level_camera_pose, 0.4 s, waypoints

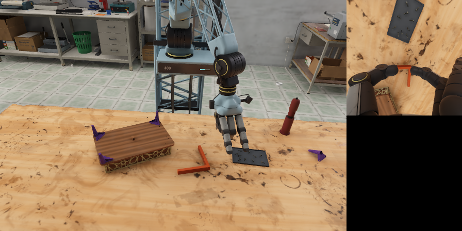R 209 568 716, 5 99 -12, 18 -13 -98, 28, tips 0 -26 158, 30 125 157, 0 25 160, -30 125 157. Camera 702, 1 56 83, 100 -2 0
R552642429505599488518487402028t500500500i500500500m500500500r500500500

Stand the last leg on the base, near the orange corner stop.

R578644426510598486564483425028i500500499r500499500
